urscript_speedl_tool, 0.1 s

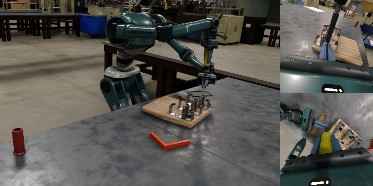R 405 303 1520, 1 100 0, 23 0 -97, 33. L 409 462 1529, -35 23 -91, -93 0 36, 3. Base. Camera 1353, 2 33 94, 100 -5 0

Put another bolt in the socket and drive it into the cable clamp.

speedl(in_tool([0.003, 0.005, 0.005, 0.00, 0.00, 0.00]), a=5) # right
rq_move(255) # right
speedl(in_tool([0.000, 0.000, 0.000, 0.00, 0.00, 0.00]), a=5) # left
rq_move(255) # left
set_base([0.000, 0.000, 0.00])
